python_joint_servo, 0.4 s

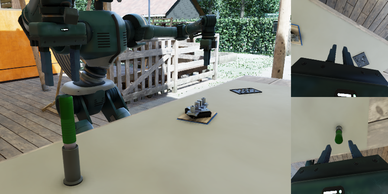R joints 97 46 -68 34 -111 109 -14, 549 -526 263, 0 0 -100, 0 -100 0, 55. L joints 73 77 -62 109 -90 102 -137, 397 393 184, 0 0 -100, -21 98 0, 21. Torso joints 330. Base. Camera 1084 -836 379, -65 71 -26, 74 67 -1
right.servo_j([1.693, 0.799, -1.187, 0.600, -1.929, 1.905, -0.248])
right.gripper.move(0.055)
left.servo_j([1.273, 1.344, -1.078, 1.906, -1.571, 1.778, -2.383])
left.gripper.move(0.021)
torso.move(0.330)
base.move(0.000, 0.000, 0.000)

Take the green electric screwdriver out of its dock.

right.servo_j([1.594, 0.851, -1.168, 0.703, -1.892, 1.845, -0.195])
right.gripper.move(0.050)
left.servo_j([1.273, 1.344, -1.078, 1.907, -1.572, 1.777, -2.382])
